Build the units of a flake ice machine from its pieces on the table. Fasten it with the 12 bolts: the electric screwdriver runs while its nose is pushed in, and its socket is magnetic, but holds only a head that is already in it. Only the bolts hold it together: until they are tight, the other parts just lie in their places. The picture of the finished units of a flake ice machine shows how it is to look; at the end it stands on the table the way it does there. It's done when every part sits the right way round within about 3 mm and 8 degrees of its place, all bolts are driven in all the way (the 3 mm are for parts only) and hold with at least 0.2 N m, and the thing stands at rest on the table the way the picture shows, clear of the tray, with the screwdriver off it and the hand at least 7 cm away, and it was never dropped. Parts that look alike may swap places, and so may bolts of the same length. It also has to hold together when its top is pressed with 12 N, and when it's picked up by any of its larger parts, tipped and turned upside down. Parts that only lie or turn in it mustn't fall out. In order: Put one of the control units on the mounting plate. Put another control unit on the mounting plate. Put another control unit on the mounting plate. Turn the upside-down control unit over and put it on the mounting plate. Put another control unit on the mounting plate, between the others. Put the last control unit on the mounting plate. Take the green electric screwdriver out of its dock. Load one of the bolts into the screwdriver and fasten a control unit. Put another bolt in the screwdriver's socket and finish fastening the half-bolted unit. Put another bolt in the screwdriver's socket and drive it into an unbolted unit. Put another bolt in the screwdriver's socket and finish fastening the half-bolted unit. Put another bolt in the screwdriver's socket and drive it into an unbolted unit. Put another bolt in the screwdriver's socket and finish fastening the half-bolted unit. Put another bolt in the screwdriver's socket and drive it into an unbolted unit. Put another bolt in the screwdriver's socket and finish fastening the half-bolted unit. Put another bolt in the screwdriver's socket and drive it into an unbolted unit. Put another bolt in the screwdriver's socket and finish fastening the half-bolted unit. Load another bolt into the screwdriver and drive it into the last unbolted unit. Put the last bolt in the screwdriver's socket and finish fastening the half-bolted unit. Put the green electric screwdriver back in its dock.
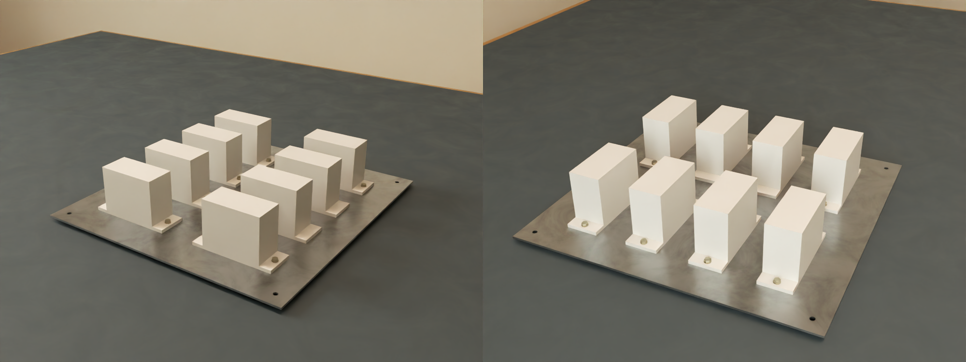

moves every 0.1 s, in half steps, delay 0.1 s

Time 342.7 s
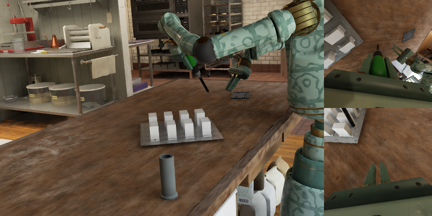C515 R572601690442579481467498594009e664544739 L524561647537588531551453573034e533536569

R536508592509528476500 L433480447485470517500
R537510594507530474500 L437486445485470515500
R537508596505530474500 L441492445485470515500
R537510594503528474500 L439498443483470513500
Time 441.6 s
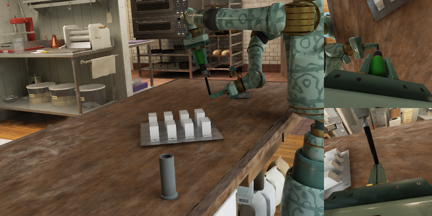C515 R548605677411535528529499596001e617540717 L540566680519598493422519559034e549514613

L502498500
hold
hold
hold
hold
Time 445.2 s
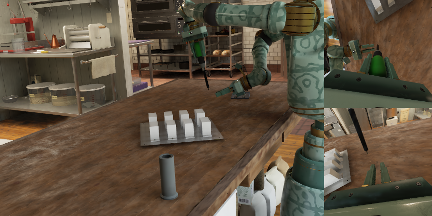C515 R556603679413538532535499594015e623544721 L538555677518598493423518562034e549509612

R528498539495536488495 L474448411502522504500
R528498541493538488500 L477458401502524504500
R528498539491538488500 L477464395500524504500
R526500539491538488500e518526497 L479472393500524504500
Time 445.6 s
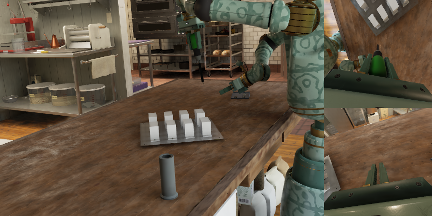C515 R563603689431549553561499580009e630552723 L531544655512599492435514575034e536502589

R526500537492538490500 L479478389502524504500
R526500535492538490500 L485486387502526504500
R528500535492536490500 L487490385502526504500
R528502535490536492500 L487494387502524502500
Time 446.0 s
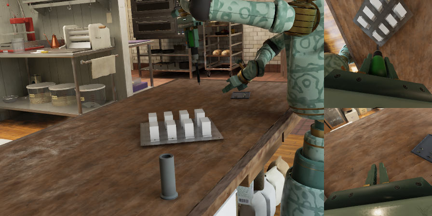C515 R568603696451557566580499560009e634557722 L527541632507600493450510586034e532502565

R526504535490538492500 L485500389502524502500
R524504533488538493500e510520492 L481510393502524504500
R522504533488538495500 L477516393502524504500
R524502533488536497500 L479524395504526502500
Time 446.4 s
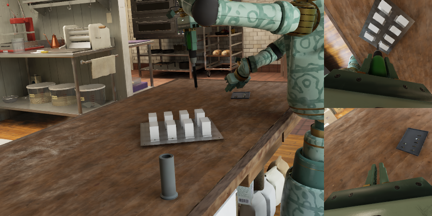C515 R573604704473566570593499536009e637562720 L523543609503600495466506594034e534507543

R525502531488536497500e504500502 L483530399504526502500
R526502533488536497500e493474514 L483540403504524502500
R522502535486536497500e485454525 L482552409504524502500
R524504533486538499500e485446529 L484572425504524502500
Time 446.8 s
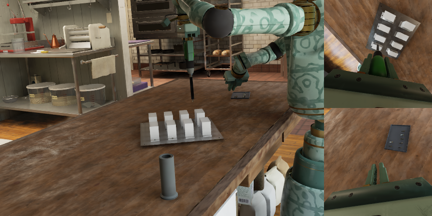C515 R578605710491572569599499514009e637560721 L520550591501600498481502598034e539513528

R525502531486538499500e487444529 L487586443502522504500
R523500531486536499500e493450526 L492590468502514502500
R521500531484536501500 L495584488
R519500531484536503500 L498568502
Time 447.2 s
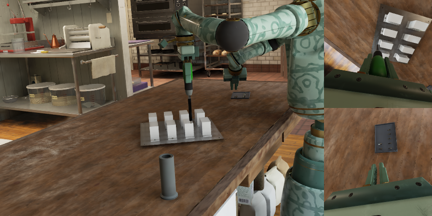C515 R583606717509579561599499487009e635549727 L517569580500600500494500600034e547522516

R519500531486538505500 L500552508
R519502529488538505500 L502526506
R521504527486536505500 L502506502
R521506525486536505500 L502498502
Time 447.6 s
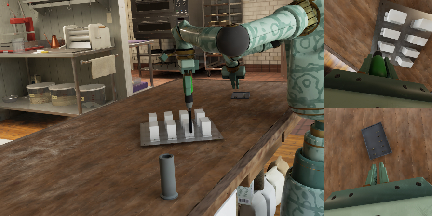C515 R587606724523586546590499457009e640546732 L517578581500600500494500600034e547526516

R519504527488536507500
R517504527488536509500
R517504529488536509500
R517504529488536509500
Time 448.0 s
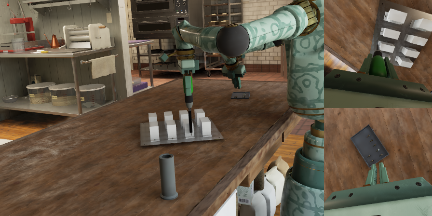C515 R590607729528590533578499437009e644545734 L517578581500600500494500600034e547526516

R516504531490536510500
R515504529491536512500
R517504527493536512500e534508506
R517504529493536512500
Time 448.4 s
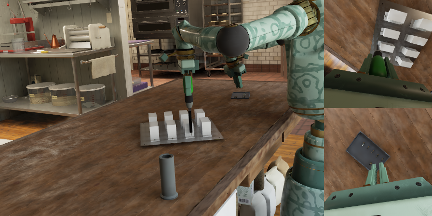C515 R594608736527595517556499417009e652545737 L517578582500600500494500600034e547526516

R516506531493536512500
R511506529495536512500
R509504528495536512500
R509504530497536514500
